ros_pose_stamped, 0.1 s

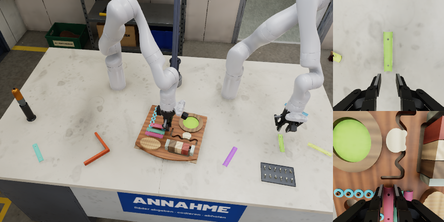R 377 8 58, 1 2 -100, 98 -18 1, 21. L 333 576 63, 0 0 -100, -6 -100 0, 33. Camera 1191 87 1103, -65 -7 -75, -11 99 0
right_pose: {position: {x: 0.3773, y: 0.0081, z: 0.0580}, orientation: {x: -0.767, y: -0.642, z: -0.013, w: 0.005}}
right_gripper: {position: 0.0211}
left_pose: {position: {x: 0.3330, y: 0.5758, z: 0.0632}, orientation: {x: -0.999, y: 0.032, z: 0.001, w: 0.001}}
left_gripper: {position: 0.0327}

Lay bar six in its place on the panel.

right_pose: {position: {x: 0.3773, y: 0.0081, z: 0.0510}, orientation: {x: -0.767, y: -0.642, z: -0.015, w: 0.004}}
right_gripper: {position: 0.0175}
